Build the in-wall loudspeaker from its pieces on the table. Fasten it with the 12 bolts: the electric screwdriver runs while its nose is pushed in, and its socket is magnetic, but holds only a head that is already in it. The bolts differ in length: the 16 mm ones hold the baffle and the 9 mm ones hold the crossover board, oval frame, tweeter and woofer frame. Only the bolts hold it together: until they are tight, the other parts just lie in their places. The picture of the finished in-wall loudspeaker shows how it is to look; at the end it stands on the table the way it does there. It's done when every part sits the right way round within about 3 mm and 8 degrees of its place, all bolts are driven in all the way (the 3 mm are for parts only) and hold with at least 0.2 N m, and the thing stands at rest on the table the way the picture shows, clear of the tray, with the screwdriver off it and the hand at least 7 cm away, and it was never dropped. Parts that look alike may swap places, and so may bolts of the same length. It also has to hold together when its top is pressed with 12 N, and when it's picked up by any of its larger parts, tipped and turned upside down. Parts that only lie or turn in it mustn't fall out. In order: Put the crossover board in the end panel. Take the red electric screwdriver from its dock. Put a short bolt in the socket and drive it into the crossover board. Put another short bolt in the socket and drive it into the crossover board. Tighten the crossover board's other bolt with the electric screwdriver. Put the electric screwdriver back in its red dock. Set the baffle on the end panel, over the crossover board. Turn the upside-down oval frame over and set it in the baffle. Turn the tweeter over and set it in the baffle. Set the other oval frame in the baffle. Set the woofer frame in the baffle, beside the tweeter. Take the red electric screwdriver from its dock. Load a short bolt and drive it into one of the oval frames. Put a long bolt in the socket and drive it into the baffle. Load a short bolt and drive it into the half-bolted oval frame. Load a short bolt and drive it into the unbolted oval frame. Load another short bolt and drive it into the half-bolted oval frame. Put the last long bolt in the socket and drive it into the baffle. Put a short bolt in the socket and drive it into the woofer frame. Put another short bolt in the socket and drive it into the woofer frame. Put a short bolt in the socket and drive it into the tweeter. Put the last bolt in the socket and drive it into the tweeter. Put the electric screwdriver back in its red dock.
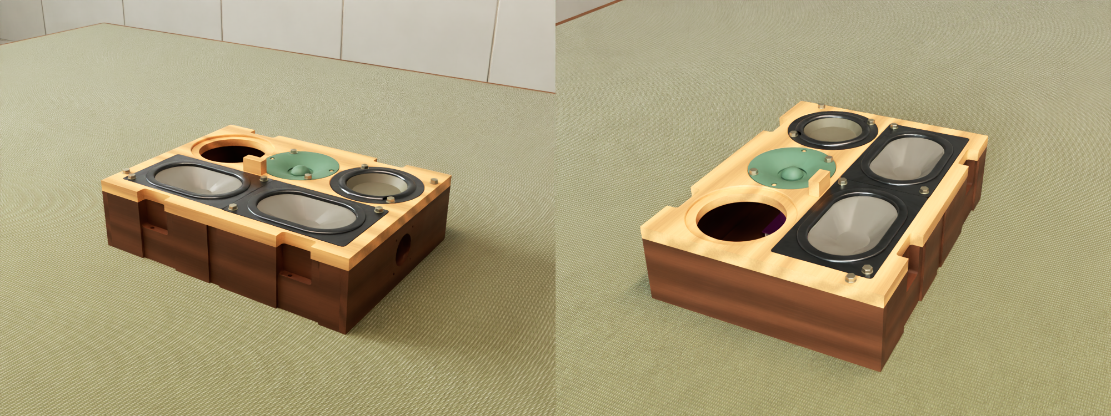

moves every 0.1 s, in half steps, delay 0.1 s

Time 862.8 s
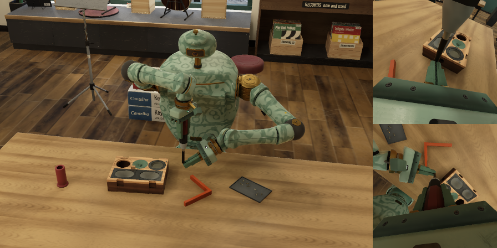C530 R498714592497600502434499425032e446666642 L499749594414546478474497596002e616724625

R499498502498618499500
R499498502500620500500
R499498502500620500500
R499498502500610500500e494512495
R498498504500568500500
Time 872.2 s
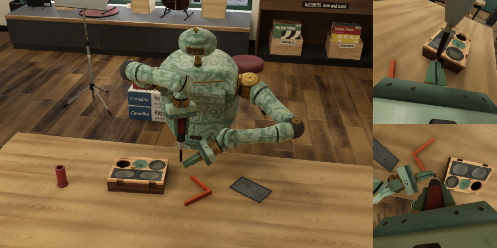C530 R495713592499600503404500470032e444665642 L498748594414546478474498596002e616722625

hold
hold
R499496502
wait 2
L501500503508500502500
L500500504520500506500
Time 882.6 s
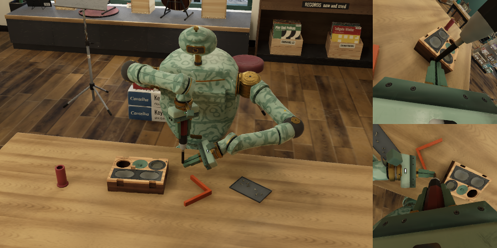C530 R497715591497600503426500433032e446665642 L498748594410542494476461589002e615721625

R502496501496492498500 L501496498472500493500
R500498500496556498500 L500498500468500492500
R500498500497600496500 L501500498468500492500
R500496500498618499500 L501498498471502492500
R499496502498620499500 L501498498474502493500
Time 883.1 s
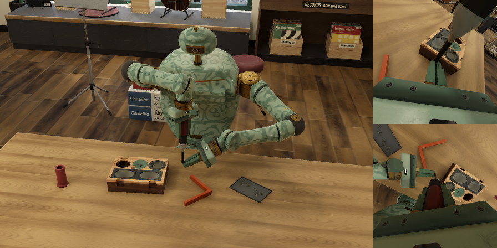C530 R497715592498600503414499448032e446665641 L498748594412545483473484595002e616719625

R498498504498622499500 L502500501482500495500
R498498504498608499500 L501500503
R499496502499564502500 L501498503496500498500
R501496503499508502500 L501498503498500499500
R501498503499444502500
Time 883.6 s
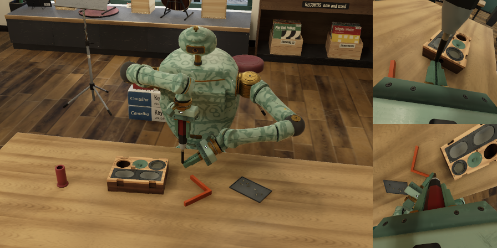C530 R497715593501600503407500537032e445666641 L498748594414546478474498596002e616719625

R502498501498400499500
R502496501498382499500 L500498500
R502496501498380499500
R502498501498380499500
R501498503498394499500
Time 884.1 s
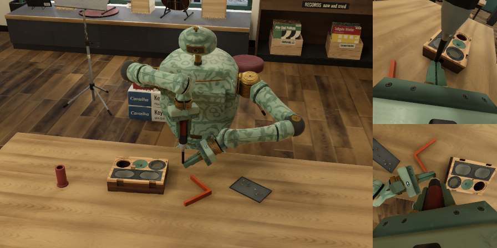C530 R497715592498600502414500450032e445665642 L499749593414546477473498596001e616719625

R501498503498436499500
hold
R502498501
hold
hold
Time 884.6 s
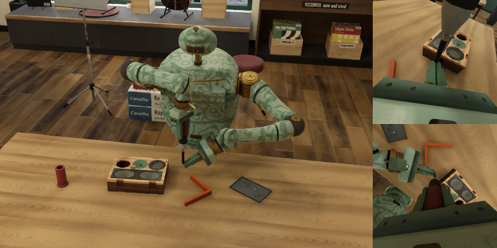C530 R498715592498600501439499421032e445665642 L499749593414546477473498596002e616719625

R501498503500500500490
R500496500
R500494500
hold
hold
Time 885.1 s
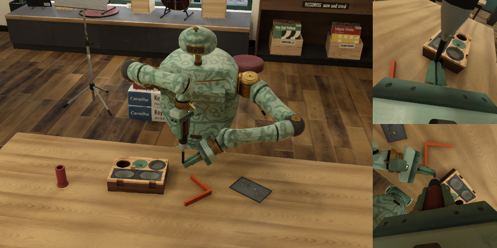C530 R498715591497600502439500421032e446665642 L498748593414546477474498596002e616719625

hold
hold
hold
hold
hold
R501494503
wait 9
R499494502500498500500
hold
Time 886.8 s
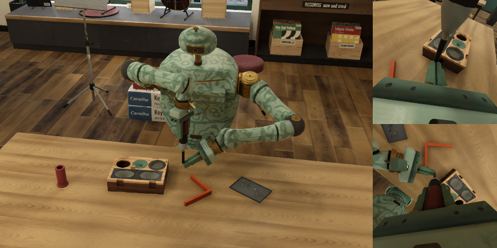C530 R498714591498600501439499421032e446665642 L498748594414546477474498596002e616719625

R499492502500504500500
R497490501500512500500
R495488502500528500500
R492490503500548500500
R492494503500564500500
